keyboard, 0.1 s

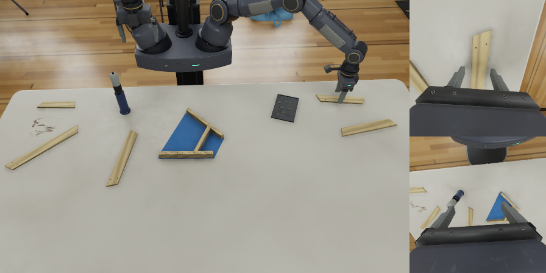R -264 677 1030, 0 100 0, 100 0 0, 110. L 549 980 1016, 0 100 1, 13 -1 99, 60. Base. Camera 1011, -3 77 63, 100 4 0

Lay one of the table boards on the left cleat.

L> f1 w1
